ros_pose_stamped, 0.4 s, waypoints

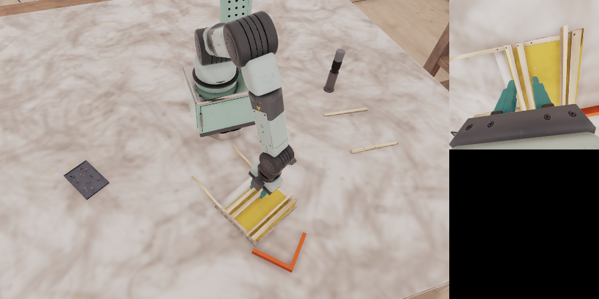R 385 1 72, -17 -8 -98, 88 43 -19, 34. Camera 901 -280 1010, -59 19 -78, 30 95 0
pose: {position: {x: 0.3850, y: 0.0014, z: 0.0718}, orientation: {x: -0.530, y: -0.842, z: 0.081, w: 0.052}}
gripper: {position: 0.0344}

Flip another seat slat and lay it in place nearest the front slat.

pose: {position: {x: 0.3815, y: 0.0226, z: 0.0857}, orientation: {x: -0.541, y: -0.836, z: 0.073, w: 0.053}}
gripper: {position: 0.0374}
